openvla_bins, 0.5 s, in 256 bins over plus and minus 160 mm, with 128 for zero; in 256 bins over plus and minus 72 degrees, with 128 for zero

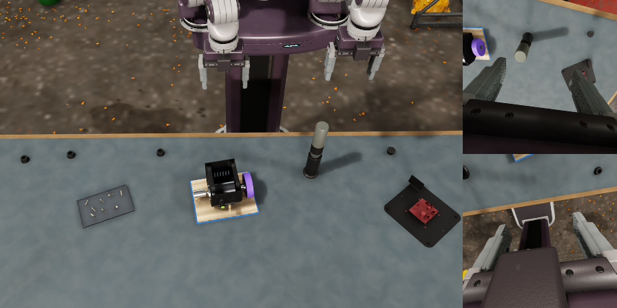R -17 -188 1128, 1 59 81, -100 2 -1, 94. L 286 -197 1049, 0 59 81, 100 -2 1, 94. Base. Camera 1101, -1 -59 -81

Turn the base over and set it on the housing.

127 127 128 128 128 128 255 127 127 128 128 128 128 255 135 139 126
